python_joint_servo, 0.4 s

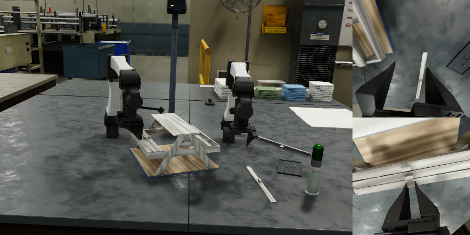R joints 24 21 81 78 90 91, 378 -112 116, 0 0 -100, 92 39 0, 17. L joints 1 25 76 79 90 1, 398 295 111, -1 1 -100, 0 100 1, 75. Camera 1751 82 589, -96 -3 -27, -4 100 3
right.servo_j([0.417, 0.366, 1.410, 1.369, 1.574, 1.591])
right.gripper.move(0.017)
left.servo_j([0.017, 0.439, 1.327, 1.386, 1.576, 0.012])
left.gripper.move(0.075)

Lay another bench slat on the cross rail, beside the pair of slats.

right.servo_j([0.417, 0.365, 1.411, 1.367, 1.574, 1.591])
right.gripper.move(0.032)
